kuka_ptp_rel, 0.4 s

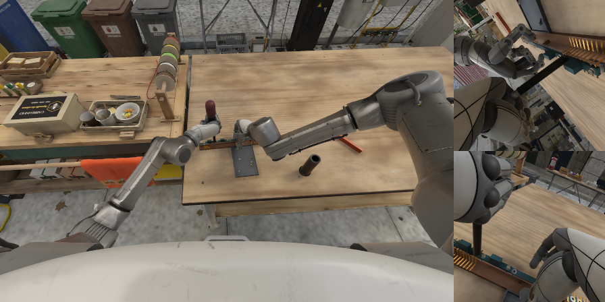R joints 68 41 -111 106 7 -47 127, 586 -40 28, -3 26 -96, 99 11 0, 21, tips 16 25 122, 17 77 123, 7 47 80, -11 44 71. L joints 10 22 -24 100 -142 17 76, 640 70 131, 99 7 -9, -6 99 9, 0, tips 23 -68 113, 22 -45 68, 6 -43 69, -11 -40 63. Torso joints 759. Base. Head 0 58. Camera 124 0 683, 53 0 -85, 0 -100 0

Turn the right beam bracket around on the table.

R: GRIP(21.2)
L: PTP_REL {A1 -0.17, A2 -0.16, A3 0.25, A4 0.40, A5 -0.09, A6 0.40, A7 -0.10}
